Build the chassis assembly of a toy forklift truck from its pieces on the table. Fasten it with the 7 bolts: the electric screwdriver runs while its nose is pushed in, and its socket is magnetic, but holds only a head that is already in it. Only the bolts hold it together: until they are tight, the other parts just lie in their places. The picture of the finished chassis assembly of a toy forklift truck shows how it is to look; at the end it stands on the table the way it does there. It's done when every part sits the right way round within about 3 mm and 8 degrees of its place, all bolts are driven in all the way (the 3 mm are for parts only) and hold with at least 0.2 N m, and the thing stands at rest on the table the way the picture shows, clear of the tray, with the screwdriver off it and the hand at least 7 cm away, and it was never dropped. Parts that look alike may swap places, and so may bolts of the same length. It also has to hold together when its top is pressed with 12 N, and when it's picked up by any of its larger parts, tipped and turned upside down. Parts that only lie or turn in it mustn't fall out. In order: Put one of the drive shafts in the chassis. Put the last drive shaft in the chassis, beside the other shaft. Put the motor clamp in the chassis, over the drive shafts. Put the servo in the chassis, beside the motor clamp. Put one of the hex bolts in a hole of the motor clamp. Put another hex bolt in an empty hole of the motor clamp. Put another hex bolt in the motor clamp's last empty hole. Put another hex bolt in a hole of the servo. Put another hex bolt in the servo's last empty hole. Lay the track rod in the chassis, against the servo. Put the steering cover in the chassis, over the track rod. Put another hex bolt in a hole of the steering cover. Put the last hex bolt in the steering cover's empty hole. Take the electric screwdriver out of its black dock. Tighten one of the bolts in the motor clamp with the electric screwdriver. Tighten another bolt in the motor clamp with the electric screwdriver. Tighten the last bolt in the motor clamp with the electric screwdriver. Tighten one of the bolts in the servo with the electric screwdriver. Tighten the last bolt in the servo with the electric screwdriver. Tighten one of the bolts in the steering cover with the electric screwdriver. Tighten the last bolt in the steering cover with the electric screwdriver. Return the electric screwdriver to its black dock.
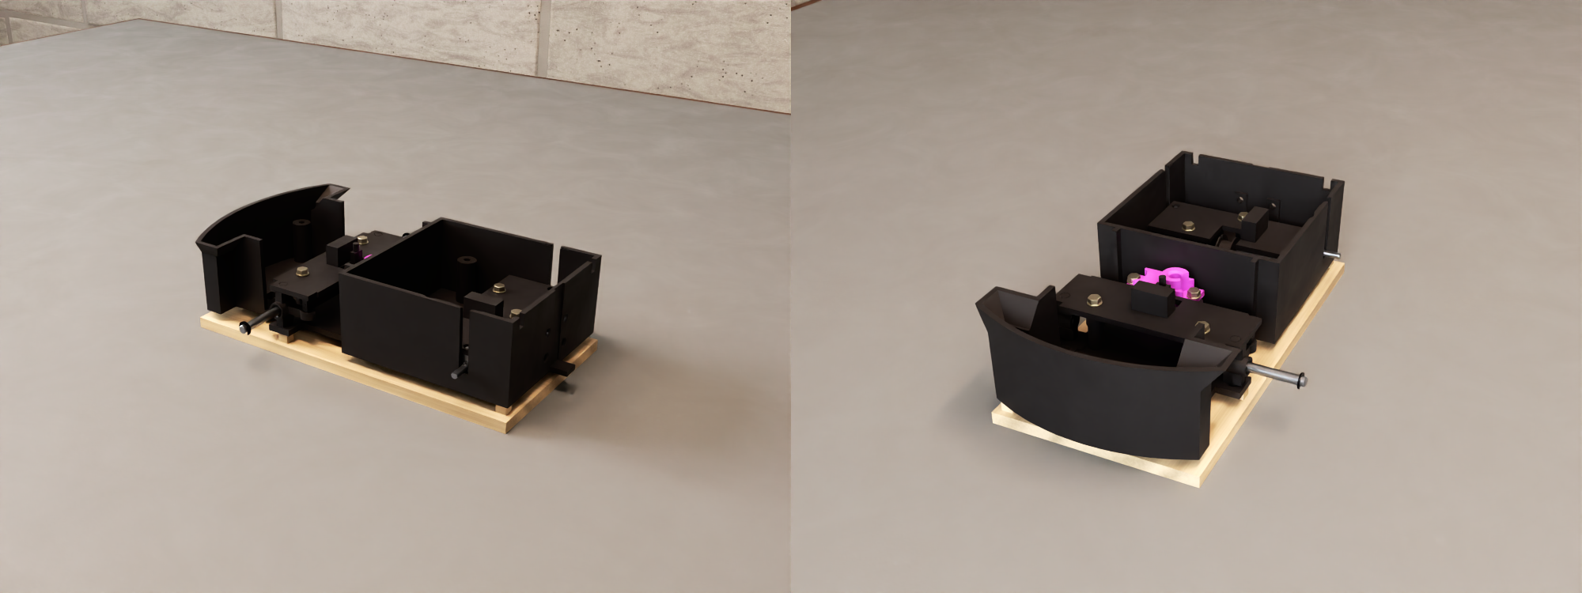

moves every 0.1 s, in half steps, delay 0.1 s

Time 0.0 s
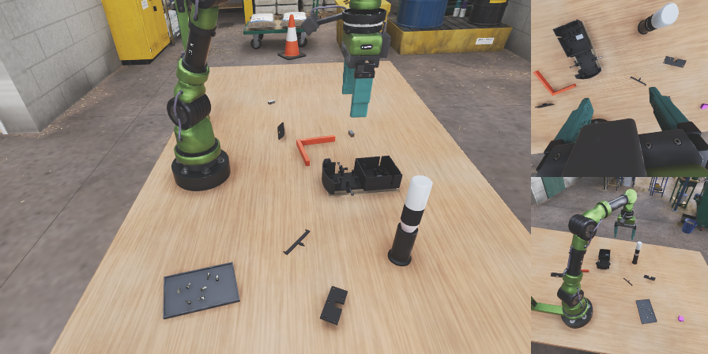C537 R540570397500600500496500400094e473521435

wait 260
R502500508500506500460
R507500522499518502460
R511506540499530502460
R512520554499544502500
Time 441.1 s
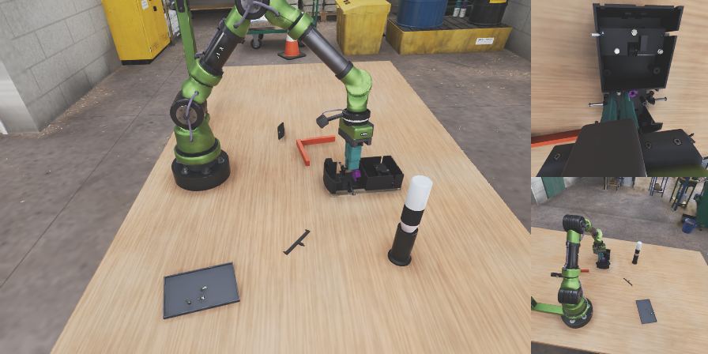C537 R554636436501599489524489404008e493531451

hold
hold
hold
hold
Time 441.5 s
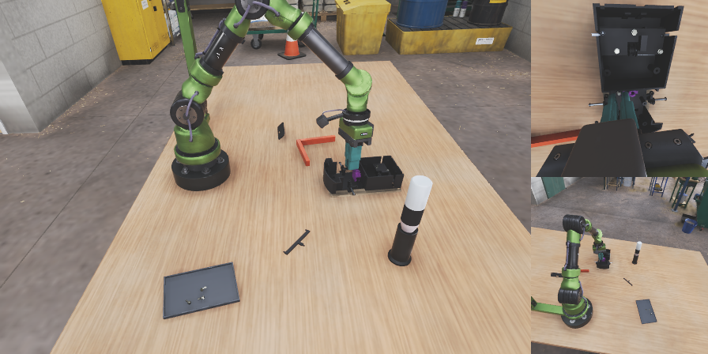C537 R554636436501599489524489404008e493531451

hold
hold
hold
hold
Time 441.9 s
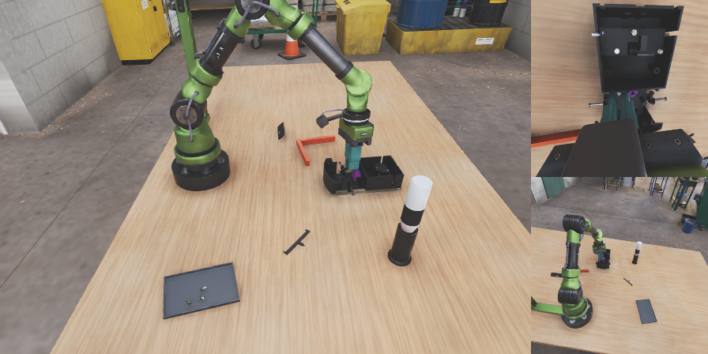C537 R554636436501599489524489404008e493531451

hold
hold
hold
hold
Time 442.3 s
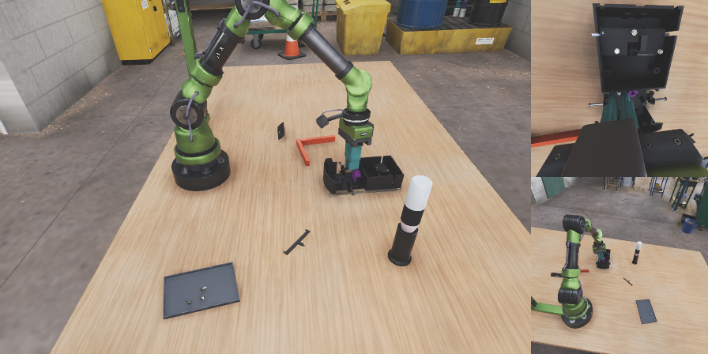C537 R554636436501599489524489404008e493531451

hold
hold
hold
hold
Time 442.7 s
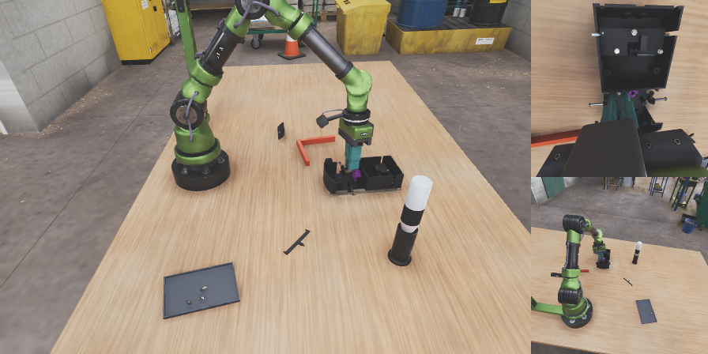C537 R554636436501599489524489404008e493531451

hold
hold
R500498500
R503484499
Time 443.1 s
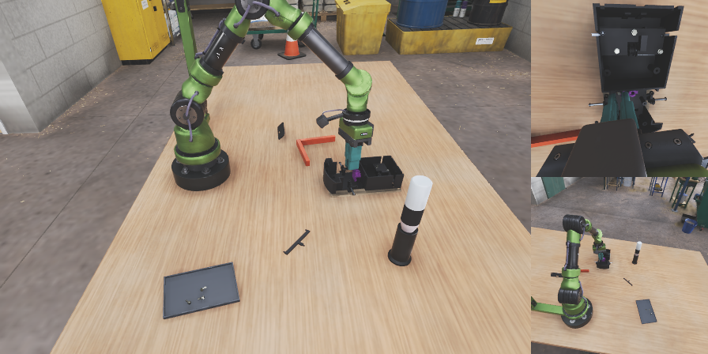C537 R554636436501599489524489404008e493531451

R503464499
R496462482501510498500
R485472460501524498518
R474484434502538496500
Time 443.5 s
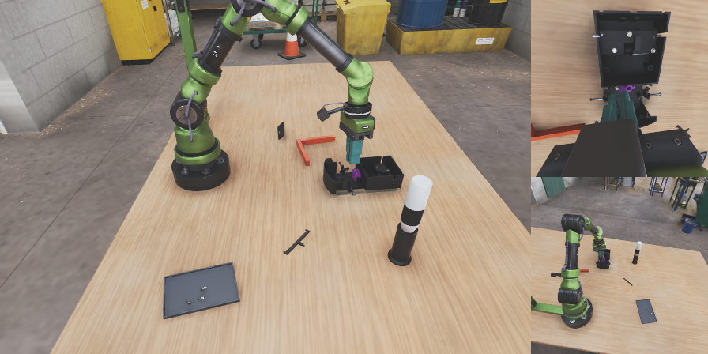C537 R554630435501599489522489403008e490529450

R464490415503548495500
R459494403503554495500
R457496402502556496500
R452500404502556496500
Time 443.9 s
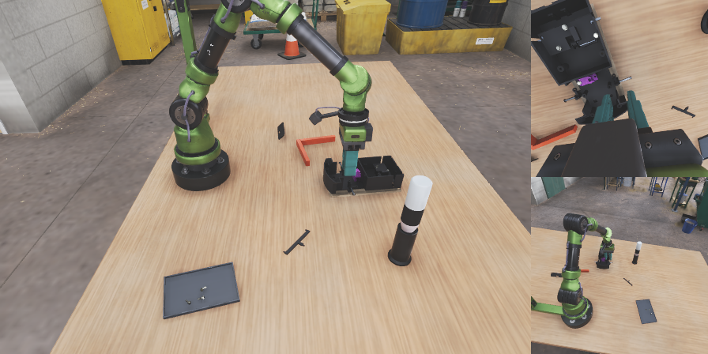C537 R546627415501600491483491402026e486526444

R443504406503556495500
R437506410503556495500
R437504414502558496500
R435504418504558497500
